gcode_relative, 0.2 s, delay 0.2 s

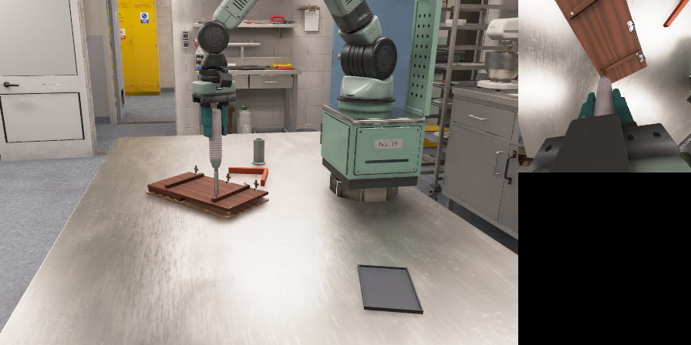R 439 93 213, 0 1 -100, -90 -43 0, 32. Camera 513 1210 443, -16 -94 -29, -99 16 0

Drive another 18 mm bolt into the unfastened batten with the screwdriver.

G91 G1 X-0.6 Y0.4 Z0.9 A0.0 B0.0 C18.8 S0.0
